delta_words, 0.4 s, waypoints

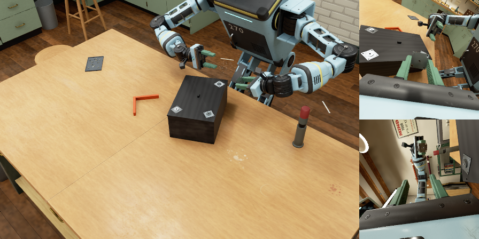R 100 963 1474, 70 -17 -69, 12 99 -12, 50. L 209 958 1287, -66 36 66, 65 -17 74, 36. Base. Camera 1210, -4 67 74, 100 6 0

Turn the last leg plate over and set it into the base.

R right 0 L left 44 up 2 away 86 tipaway 4 cw 1 tipleft 13 close 10
